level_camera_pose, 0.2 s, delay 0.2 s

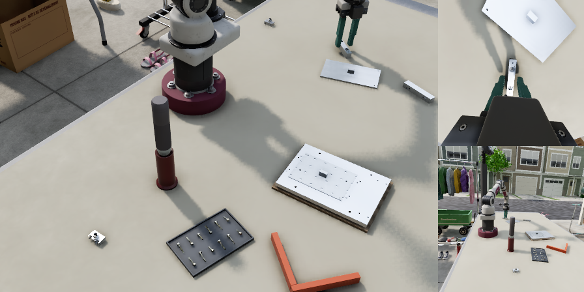R 384 793 1289, -1 100 0, -98 -1 -20, 27. Camera 821, 1 69 72, 100 -1 0
R596698572499600500402499480027

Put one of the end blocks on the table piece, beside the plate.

R596701572499600500402499480027
